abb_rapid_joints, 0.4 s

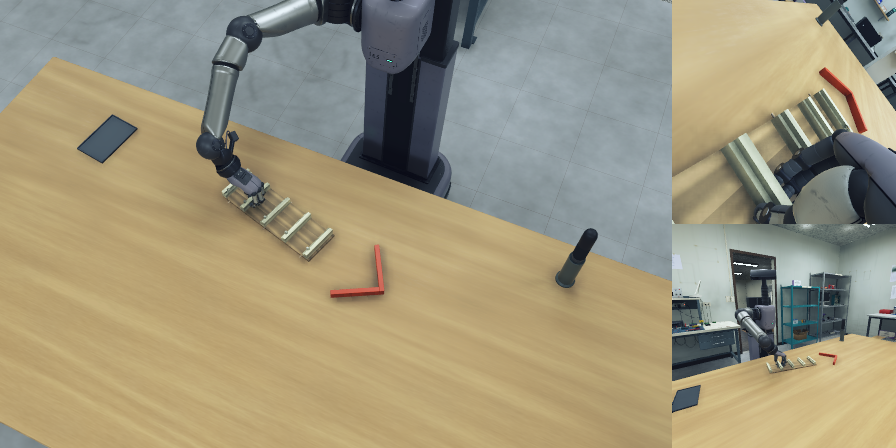R joints 101 33 43 60 -15 -58 -95, 567 -160 21, -1 0 -100, 5 100 0, 10, tips 12 25 105, 17 49 106, 3 48 105, -11 45 102. Torso joints 683. Base. Camera 1397 516 1552, -47 -25 -85, -45 89 -1
MoveAbsJ [101.1,33.4,43.1,59.7,-15.5,-58.3,-94.8], vmax, fine, tool0;
g_MoveTo 10.4;
Set_thumb [12.2,25.4,104.7];
Set_index [17.1,49.4,105.5];
Set_middle [3.0,47.5,104.8];
Set_ring [-10.6,45.0,102.4];
Set_torso [683.3];
Set_base [0.0,0.0,0.0];

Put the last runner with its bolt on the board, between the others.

MoveAbsJ [101.0,33.7,43.1,59.7,-15.5,-58.5,-95.1], vmax, fine, tool0;
g_MoveTo 0.0;
Set_thumb [14.1,38.7,101.3];
Set_index [17.0,41.0,103.0];
Set_middle [3.5,45.0,104.3];
Set_ring [-10.1,42.6,101.7];
Set_base [0.1,0.0,0.0];
